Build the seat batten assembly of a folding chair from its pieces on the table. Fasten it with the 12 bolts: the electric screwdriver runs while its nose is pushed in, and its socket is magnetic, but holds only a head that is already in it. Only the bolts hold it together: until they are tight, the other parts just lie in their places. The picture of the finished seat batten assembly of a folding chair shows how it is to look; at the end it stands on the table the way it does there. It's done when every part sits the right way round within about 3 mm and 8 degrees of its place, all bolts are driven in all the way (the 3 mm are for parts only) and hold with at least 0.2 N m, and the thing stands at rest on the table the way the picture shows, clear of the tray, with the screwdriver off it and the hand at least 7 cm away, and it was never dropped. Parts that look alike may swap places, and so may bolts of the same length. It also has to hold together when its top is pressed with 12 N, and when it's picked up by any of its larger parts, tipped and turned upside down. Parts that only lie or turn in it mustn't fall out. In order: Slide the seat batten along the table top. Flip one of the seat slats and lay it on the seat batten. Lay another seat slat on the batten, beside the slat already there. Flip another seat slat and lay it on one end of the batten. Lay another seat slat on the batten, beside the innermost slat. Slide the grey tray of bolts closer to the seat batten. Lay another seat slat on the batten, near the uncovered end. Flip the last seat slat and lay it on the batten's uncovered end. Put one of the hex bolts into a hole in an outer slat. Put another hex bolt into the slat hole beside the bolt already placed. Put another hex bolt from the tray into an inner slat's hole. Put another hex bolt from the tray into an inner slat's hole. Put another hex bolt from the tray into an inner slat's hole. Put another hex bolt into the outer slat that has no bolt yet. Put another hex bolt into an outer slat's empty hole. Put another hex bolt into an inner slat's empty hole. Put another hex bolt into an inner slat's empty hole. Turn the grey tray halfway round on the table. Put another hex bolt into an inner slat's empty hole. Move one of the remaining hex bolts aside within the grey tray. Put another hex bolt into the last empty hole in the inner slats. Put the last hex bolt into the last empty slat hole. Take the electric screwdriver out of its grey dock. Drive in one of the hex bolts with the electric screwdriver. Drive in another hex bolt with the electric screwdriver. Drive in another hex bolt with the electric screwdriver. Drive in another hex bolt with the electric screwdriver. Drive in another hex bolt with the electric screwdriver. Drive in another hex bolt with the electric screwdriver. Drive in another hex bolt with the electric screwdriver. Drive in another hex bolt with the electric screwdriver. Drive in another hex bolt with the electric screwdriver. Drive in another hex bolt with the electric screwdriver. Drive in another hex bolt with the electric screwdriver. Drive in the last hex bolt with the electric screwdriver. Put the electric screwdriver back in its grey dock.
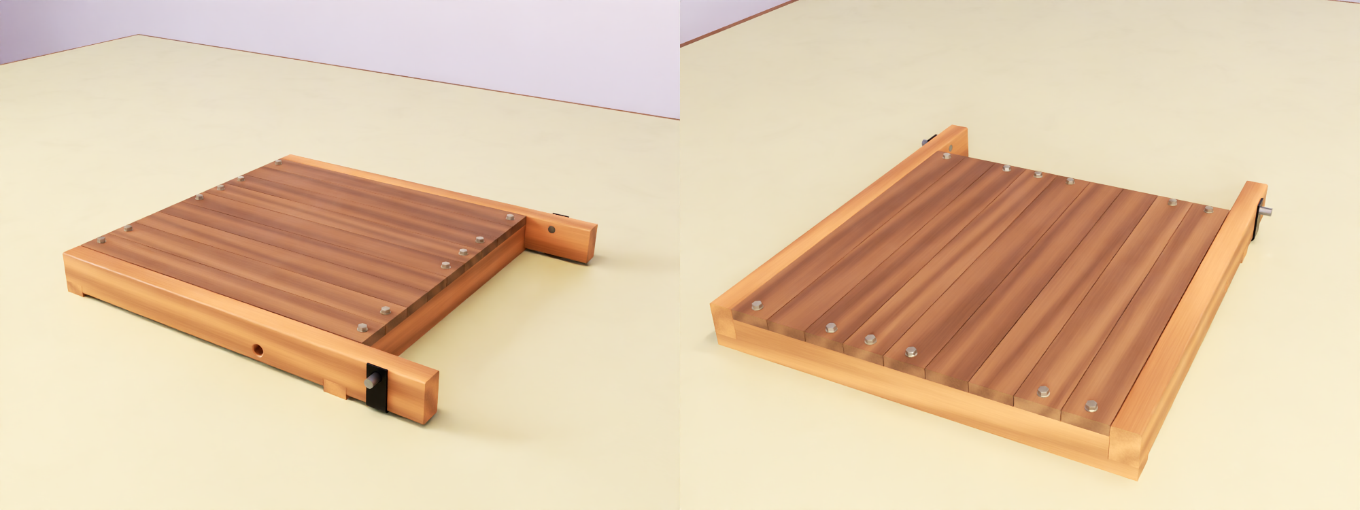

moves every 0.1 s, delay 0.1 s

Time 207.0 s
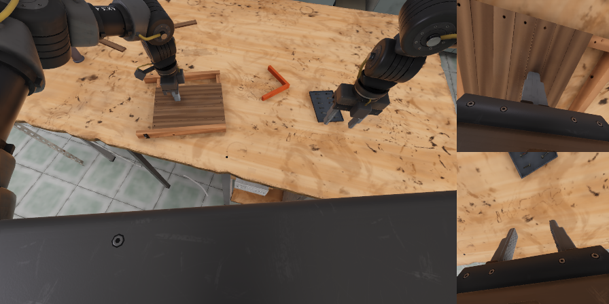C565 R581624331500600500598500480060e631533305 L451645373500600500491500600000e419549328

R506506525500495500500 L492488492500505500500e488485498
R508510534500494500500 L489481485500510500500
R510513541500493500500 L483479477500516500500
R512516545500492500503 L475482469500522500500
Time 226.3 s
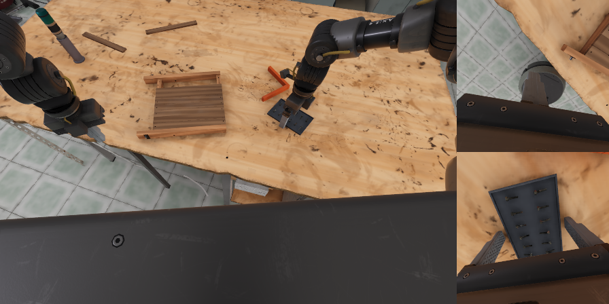C565 R558653359500600500565500576110e598548329 L407625319500600499595500531000e361528292

R502486497500503500500
R505482494500507500500
R510478488500512500500
R515477482500518500500
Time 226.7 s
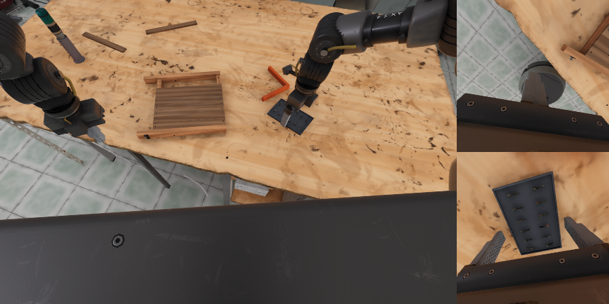C565 R559647357500600500570500571110e603543327 L407625319500600499595500531000e361528292

R519477476500524500500
R521477472500528500500
R522478470499530500500
R522478468499531500500e530487478
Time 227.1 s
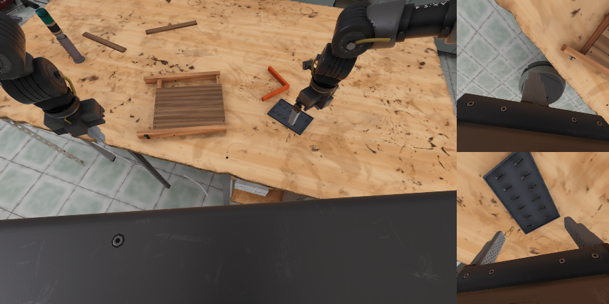C565 R567638347500600501590500543110e615539319 L407625319500600499595500531000e361528292

R522477469499531500500
R521478471499530500500
R519480475499527500500
R516485479499521500500
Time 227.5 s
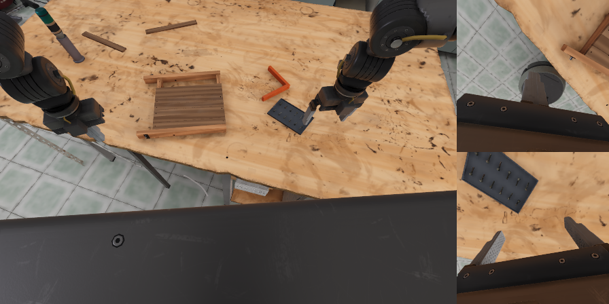C565 R576628335500600500600500500110e627534309 L407625319500600499595500531000e361528292

R511489486500515500500
R506493492500510500500
R502496497
R501499499
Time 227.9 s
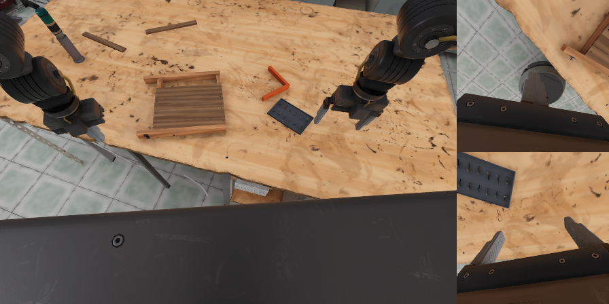C565 R580624329500600501598501480110e631532305 L407625319500600499595500531000e361528292

hold
hold
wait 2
R500498500 L500498500
R500494500e499491501 L500494500e500493501
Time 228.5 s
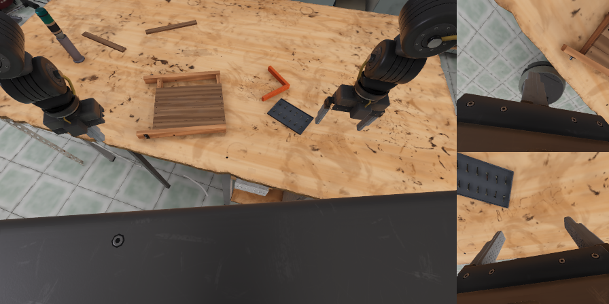C565 R580624329500600500598500480110e631532305 L407625319500600499595500531000e361528291

R500486500 L500486500
R500479500e499477501 L500479500e500479501
R500474499e499472501 L500474499e500473501
R499468500e499467502 L500469500e500467502
